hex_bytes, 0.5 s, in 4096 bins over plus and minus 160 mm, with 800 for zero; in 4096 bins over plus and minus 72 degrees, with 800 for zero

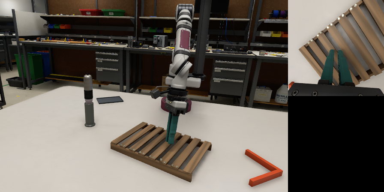R 100 357 634, -10 98 -17, -28 14 95, 10. Camera 428, 1 31 95, 100 -3 0

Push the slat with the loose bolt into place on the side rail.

6BA8E278B7E77EEBEBEC7
